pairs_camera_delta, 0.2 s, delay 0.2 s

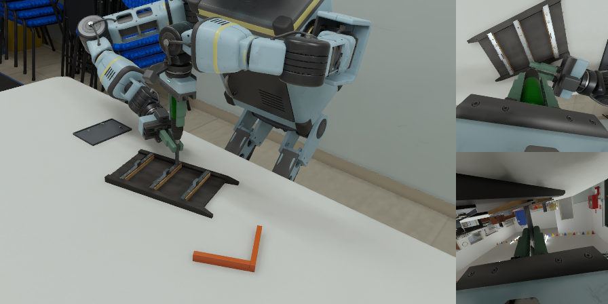R -137 -15 1258, 51 63 -58, 84 -23 50, 10. L -131 -86 1210, -8 86 51, -52 -47 71, 31. Base. Camera 1461, 8 -86 -50

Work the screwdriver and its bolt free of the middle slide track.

R: position x=-2 y=+1 z=-1 rotation rx=+0.3 ry=-6.6 rz=-3.5 grip=-10 | L: position x=-3 y=+1 z=+0 rotation rx=-0.1 ry=-0.3 rz=+0.6 grip=-31 | base forward=+0 left=+0 turn_left=+0.0
